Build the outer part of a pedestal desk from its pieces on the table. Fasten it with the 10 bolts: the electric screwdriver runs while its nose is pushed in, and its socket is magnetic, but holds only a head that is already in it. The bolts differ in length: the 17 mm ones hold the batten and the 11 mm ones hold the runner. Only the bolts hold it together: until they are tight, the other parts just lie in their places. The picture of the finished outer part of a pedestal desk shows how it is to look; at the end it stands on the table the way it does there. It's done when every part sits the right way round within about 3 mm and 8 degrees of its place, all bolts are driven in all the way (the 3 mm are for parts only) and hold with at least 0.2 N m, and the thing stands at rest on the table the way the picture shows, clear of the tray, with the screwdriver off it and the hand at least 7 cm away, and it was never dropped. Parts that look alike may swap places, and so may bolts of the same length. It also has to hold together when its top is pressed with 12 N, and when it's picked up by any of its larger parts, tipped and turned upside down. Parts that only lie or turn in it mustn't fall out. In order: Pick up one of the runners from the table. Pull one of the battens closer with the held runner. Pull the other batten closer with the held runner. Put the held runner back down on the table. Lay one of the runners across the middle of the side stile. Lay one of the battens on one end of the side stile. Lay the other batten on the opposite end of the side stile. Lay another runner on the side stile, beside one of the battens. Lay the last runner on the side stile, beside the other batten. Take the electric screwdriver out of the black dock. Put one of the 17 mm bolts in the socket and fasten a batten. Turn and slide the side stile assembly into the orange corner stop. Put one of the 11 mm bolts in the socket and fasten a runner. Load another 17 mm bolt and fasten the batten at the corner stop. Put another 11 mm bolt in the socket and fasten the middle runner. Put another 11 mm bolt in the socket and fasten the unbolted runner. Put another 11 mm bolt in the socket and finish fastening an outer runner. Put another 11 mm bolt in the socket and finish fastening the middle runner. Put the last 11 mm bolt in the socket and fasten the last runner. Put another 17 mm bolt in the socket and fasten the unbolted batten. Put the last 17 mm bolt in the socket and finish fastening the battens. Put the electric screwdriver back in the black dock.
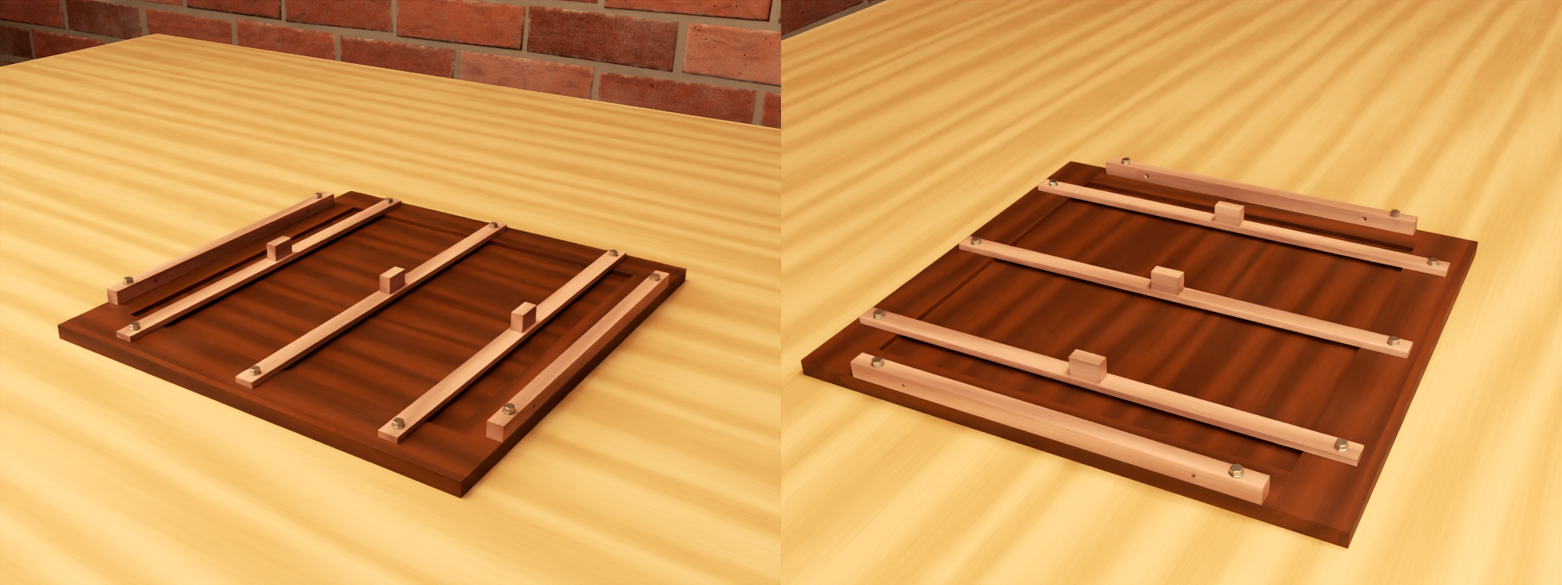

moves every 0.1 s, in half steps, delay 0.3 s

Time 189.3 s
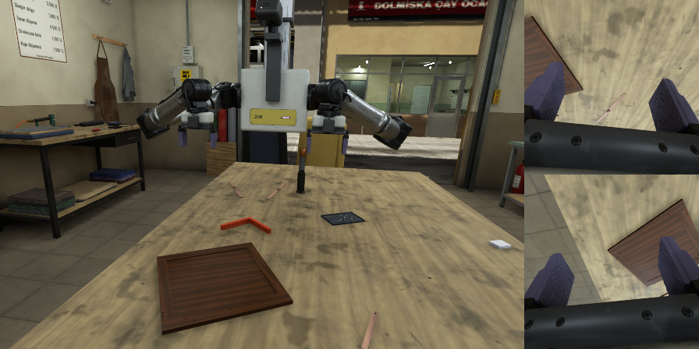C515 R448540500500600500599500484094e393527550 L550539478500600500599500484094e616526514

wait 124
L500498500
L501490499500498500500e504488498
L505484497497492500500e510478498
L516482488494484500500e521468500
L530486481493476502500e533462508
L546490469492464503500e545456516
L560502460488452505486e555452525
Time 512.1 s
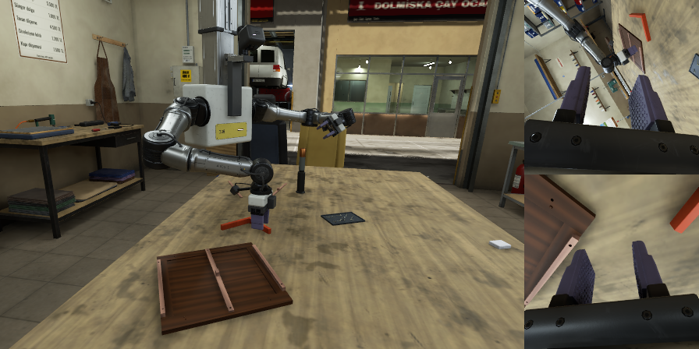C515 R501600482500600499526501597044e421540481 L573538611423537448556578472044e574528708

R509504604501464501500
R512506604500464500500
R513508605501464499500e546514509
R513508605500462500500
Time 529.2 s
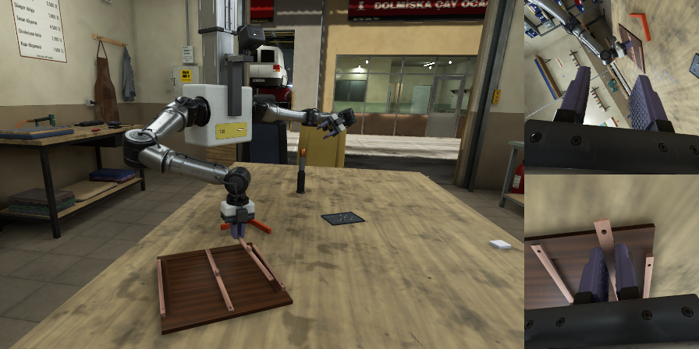C515 R484606465499600500593500537011e407540482 L573538611423537448556578472044e574528708

hold
hold
hold
hold
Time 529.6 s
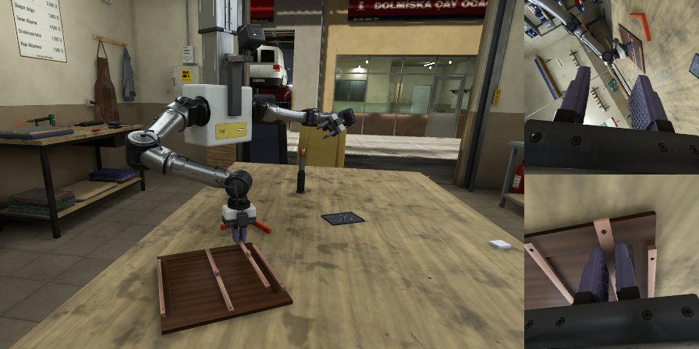C515 R484607464500600500594500535011e407541482 L573538611423537448556578472044e574528708

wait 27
R502504494
R506506487
R509512481
R510516477
R507518480
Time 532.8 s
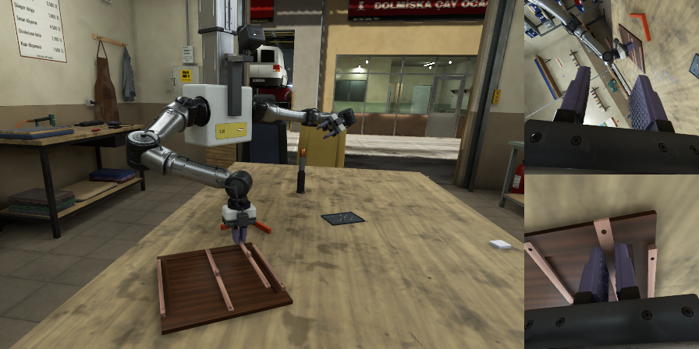C515 R485608463500600500594500535011e408541482 L573538611423537448556578472044e574528708

R506514487
hold
hold
hold
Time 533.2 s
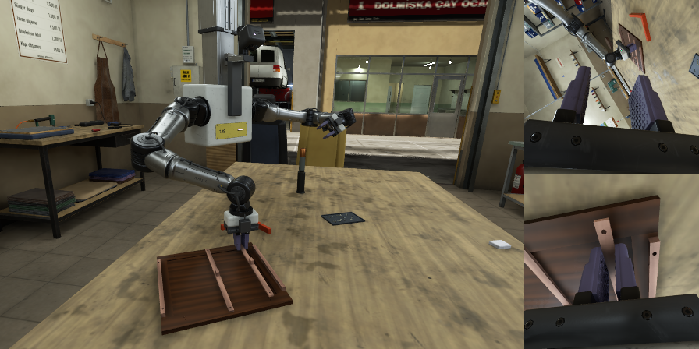C515 R486611459500600500594500535011e411543482 L573538611423537448556578472044e574528708

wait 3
R500502500
R500506500
R500508500
R501508501
R501506501
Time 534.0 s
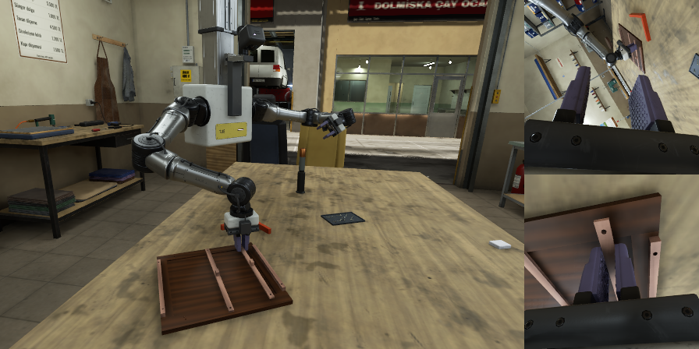C515 R486612459500600500594500535011e412543483 L573538611423537448556578472044e574528708

R501506501
R500506500
R500506500
R500506500
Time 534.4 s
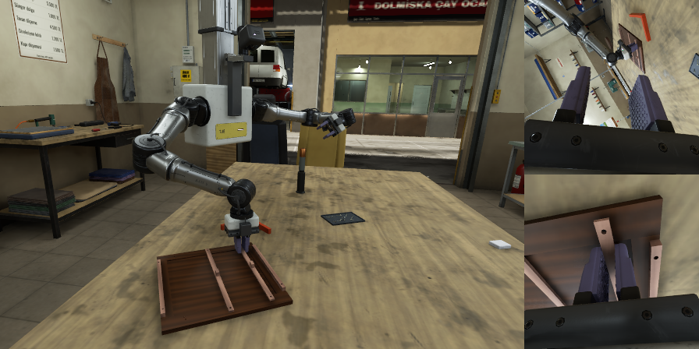C515 R486613459500600500594500535011e412544483 L573538611423537448556578472044e574528708

R500500500
hold
hold
hold
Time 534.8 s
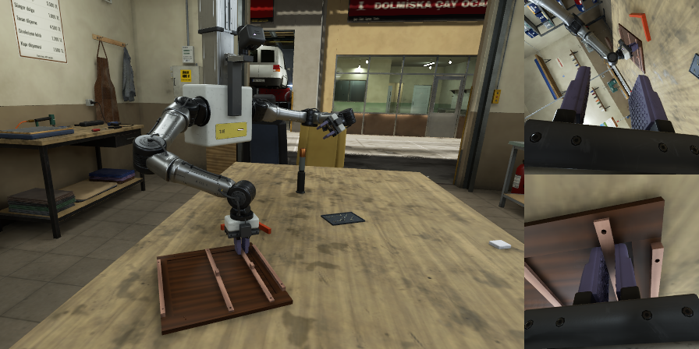C515 R486614459500600500594500535011e412544483 L573538611423537448556578472044e574528708

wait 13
R500500500500500500514
hold
hold
hold
hold
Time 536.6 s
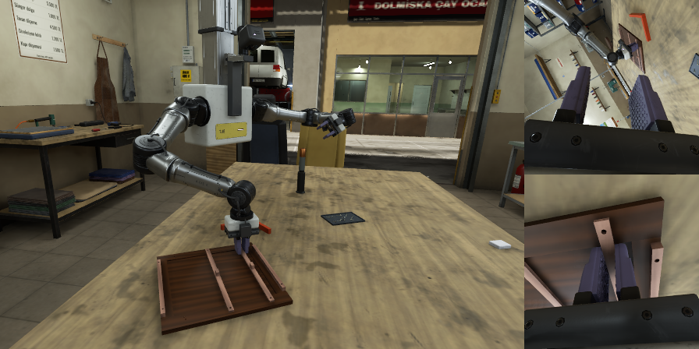C515 R486614459500600500594500535011e412544483 L573538611423537448556578472044e574528708

hold
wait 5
R500494500
R499484501
R498474506
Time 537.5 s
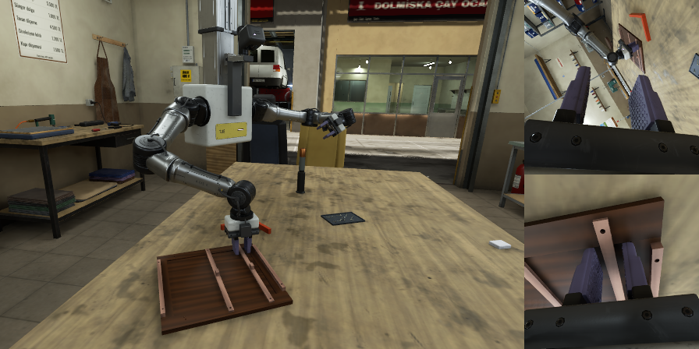C515 R486614459500600500594500535025e412544483 L573538611423537448556578472044e574528708

R495468514
R493468520
R491474522
R493484520
